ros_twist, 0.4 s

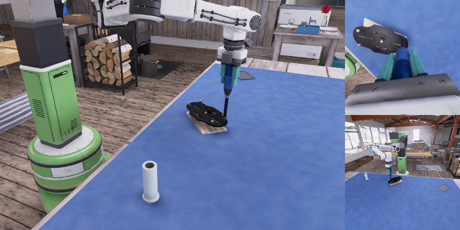R 809 49 209, -1 0 -100, 97 -25 -1, 34. Base. Camera 1021 -912 557, -37 81 -46, 91 42 0

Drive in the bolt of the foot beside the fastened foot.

twist: {linear: {x: 0.000, y: 0.000, z: -0.008}, angular: {x: 0.00, y: 0.00, z: 0.00}}
gripper: {position: 0.000}
cmd_vel: {linear: {x: 0.000, y: 0.000}, angular: {z: 0.000}}
